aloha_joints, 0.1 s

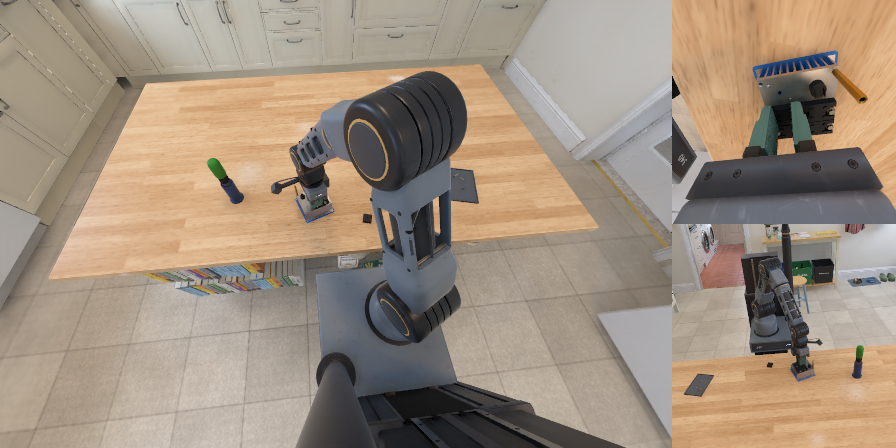R joints -28 22 118 0 40 97, 409 183 63, -1 1 -100, 94 34 0, 20. Torso joints 405. Base. Camera 4 159 654, 47 -5 -88, -11 -99 0
[-0.481, 0.384, 2.061, 0.008, 0.700, 1.693, 0.21, 0.405, 0.000, 0.000, 0.000]

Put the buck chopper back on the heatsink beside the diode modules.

[-0.481, 0.381, 2.065, 0.009, 0.699, 1.693, 0.37, 0.405, 0.000, 0.000, 0.000]
